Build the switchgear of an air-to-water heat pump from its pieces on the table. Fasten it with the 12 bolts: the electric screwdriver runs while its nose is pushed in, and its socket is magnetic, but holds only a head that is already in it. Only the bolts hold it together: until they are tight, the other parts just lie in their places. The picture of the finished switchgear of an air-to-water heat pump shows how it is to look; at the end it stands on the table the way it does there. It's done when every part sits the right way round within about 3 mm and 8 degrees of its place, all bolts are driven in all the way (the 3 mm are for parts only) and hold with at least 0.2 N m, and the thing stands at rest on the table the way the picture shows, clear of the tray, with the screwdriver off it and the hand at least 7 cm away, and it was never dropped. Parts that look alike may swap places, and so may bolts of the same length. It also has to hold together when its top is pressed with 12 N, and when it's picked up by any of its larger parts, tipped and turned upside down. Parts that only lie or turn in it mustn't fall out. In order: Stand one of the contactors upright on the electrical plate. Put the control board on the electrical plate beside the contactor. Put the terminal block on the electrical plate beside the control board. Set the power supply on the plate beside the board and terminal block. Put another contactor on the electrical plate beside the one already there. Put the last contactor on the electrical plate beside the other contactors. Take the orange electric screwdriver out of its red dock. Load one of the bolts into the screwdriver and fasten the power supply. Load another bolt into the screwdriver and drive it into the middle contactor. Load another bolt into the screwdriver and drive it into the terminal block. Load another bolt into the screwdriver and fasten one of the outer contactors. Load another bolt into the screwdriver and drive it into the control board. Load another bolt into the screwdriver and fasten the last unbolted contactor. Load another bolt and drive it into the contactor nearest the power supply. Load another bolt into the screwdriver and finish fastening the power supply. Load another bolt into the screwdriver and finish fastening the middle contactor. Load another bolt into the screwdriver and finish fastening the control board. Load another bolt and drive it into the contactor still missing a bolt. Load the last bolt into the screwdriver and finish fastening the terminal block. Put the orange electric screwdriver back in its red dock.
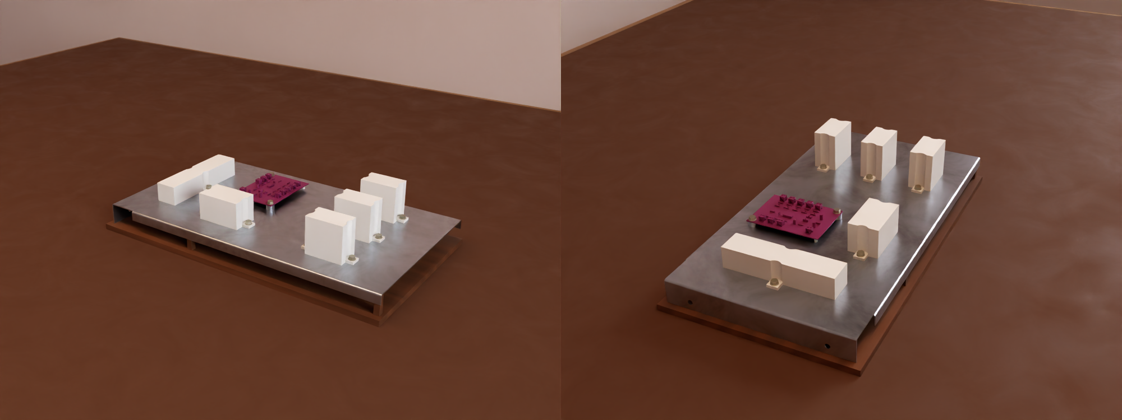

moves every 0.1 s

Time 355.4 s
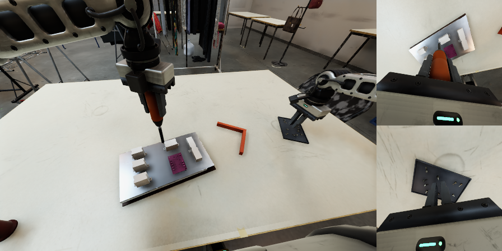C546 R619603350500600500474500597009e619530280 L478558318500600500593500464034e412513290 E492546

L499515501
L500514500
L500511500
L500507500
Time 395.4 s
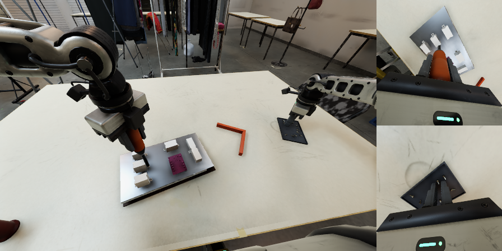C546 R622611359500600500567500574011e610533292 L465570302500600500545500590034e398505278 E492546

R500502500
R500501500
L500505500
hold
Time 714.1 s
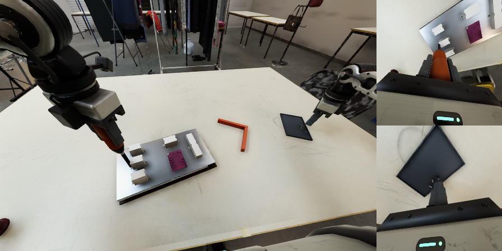C546 R631598347500600500573500568000e620538276 L455561297499600501594501465034e388512271 E492546

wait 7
L500500500
L500499500
L500498500
hold
L500499501
L500500501
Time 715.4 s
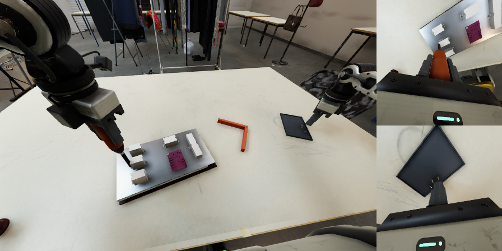C546 R631598347500600500573500568000e620538276 L455560297499600501594501465034e388512271 E492546

L500501500
hold
L500500499
hold
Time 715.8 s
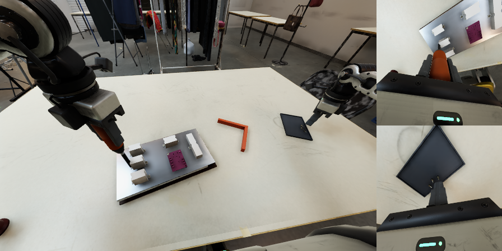C546 R631598347500600500573500568000e620538276 L455561297499600501594501465034e388512270 E492546

hold
hold
hold
hold
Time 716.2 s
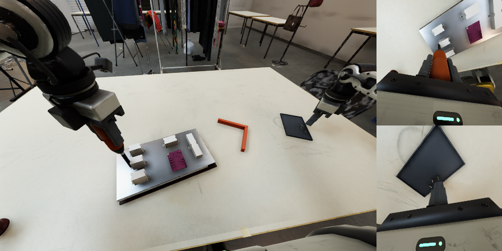C546 R631598347500600500573500568000e620538276 L455561297499600501594501465034e388512270 E492546

hold
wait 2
L499500500
hold
L500500500
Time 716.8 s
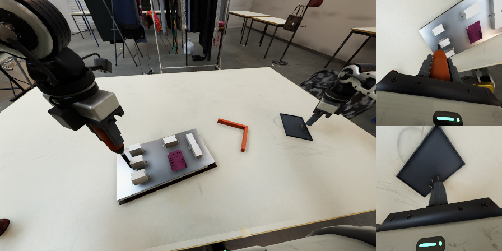C546 R631598347500600500573500568000e620538276 L454561297500600501594500465034e388513270 E492546

hold
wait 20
R500501500
R500503500
R501506499
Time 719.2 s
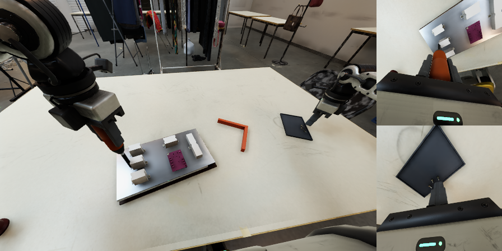C546 R631599347500600500573500568000e620538276 L455561297500600501594501465034e388513270 E492546

R502508498
R502508499
R501507499
R500506500
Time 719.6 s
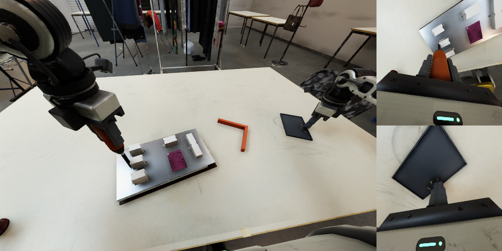C546 R632602347500600500573500568000e620539276 L455561297500600501594501465034e388513270 E492546

R500503500
R498501502
R496500504
R495500505
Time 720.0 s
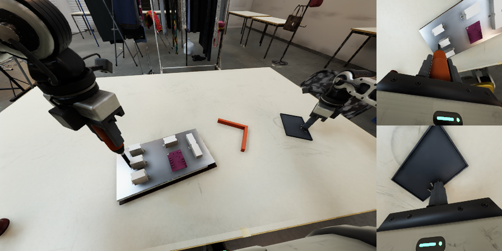C546 R631603348500600500573500568000e620540277 L455561297500600501594501465034e388513270 E492546

R495501505
R495501506
R495501506
R495501505
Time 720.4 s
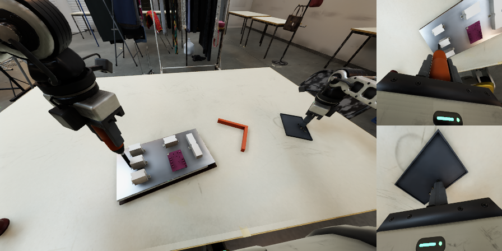C546 R629603350500600500573500568000e619540279 L455561297500600501594501465034e388513270 E492546

R494501505
R494501506
R495501506
R496501505
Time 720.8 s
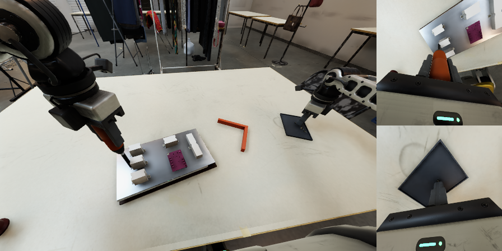C546 R627603352500600500573500568000e617541281 L455561297500600501594501465034e388513270 E492546

R496500505
R498499503
R500498500
R502494498
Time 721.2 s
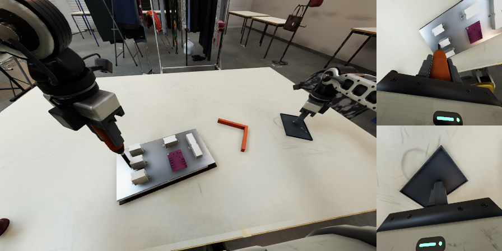C546 R626602354500600500573500568000e616541282 L455561297500600501594501465034e388513270 E492546

R502491499
R502490499
R501490499
R500492499
